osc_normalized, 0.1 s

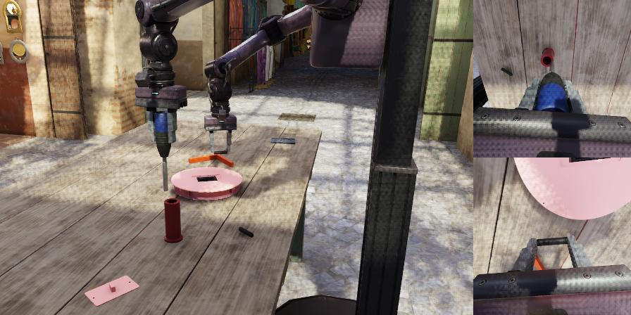R 462 -165 858, 0 1 -100, 89 45 0, 48. L 447 342 1028, 0 0 -100, 100 -8 0, 37. Base. Camera 33 1216 1273, 25 -92 -30, -97 -26 1

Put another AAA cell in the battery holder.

[0.000, -0.010, -0.002, 0.006, 0.000, 0.000, 0.24, 0.000, -0.012, 0.004, 0.004, -0.001, 0.000, 1.00, 0.000, 0.068, -0.001]
